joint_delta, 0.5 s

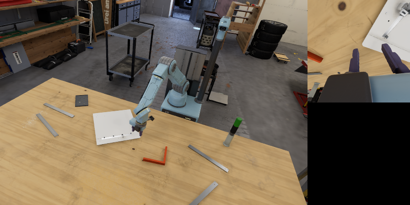R joints 17 43 5 91 -20 57 -9, 603 -130 823, -4 1 -100, -27 -96 0, 50. Torso joints 429. Base. Camera 1409 123 1691, -79 -19 -58, -32 94 12

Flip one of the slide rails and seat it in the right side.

R425457556608455453426500
